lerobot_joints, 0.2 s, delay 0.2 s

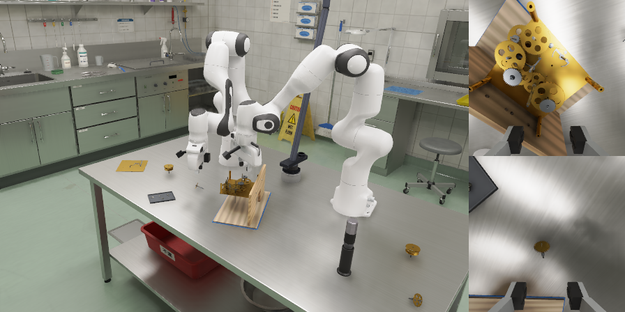R joints -4 0 22 163 1 17 76, 404 -253 100, 0 0 -100, -86 -50 0, 44. L joints 4 2 47 142 -2 36 -145, 359 -6 183, 0 0 -100, -29 -96 0, 50. Camera 1508 967 858, -68 -62 -39, -68 73 3
{"right_j1.pos": -4.3, "right_j2.pos": -0.3, "right_j3.pos": 21.7, "right_j4.pos": 163.2, "right_j5.pos": 0.9, "right_j6.pos": 17.0, "right_j7.pos": 76.2, "right_grip.pos": 56, "left_j1.pos": 3.8, "left_j2.pos": 1.5, "left_j3.pos": 46.8, "left_j4.pos": 142.3, "left_j5.pos": -1.9, "left_j6.pos": 36.2, "left_j7.pos": -144.8, "left_grip.pos": 63}

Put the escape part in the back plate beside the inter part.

{"right_j1.pos": -4.7, "right_j2.pos": 5.8, "right_j3.pos": 19.2, "right_j4.pos": 161.3, "right_j5.pos": -7.5, "right_j6.pos": 13.4, "right_j7.pos": 80.0, "right_grip.pos": 59, "left_j1.pos": 3.8, "left_j2.pos": 1.5, "left_j3.pos": 46.8, "left_j4.pos": 142.3, "left_j5.pos": -1.9, "left_j6.pos": 36.2, "left_j7.pos": -144.8, "left_grip.pos": 63}
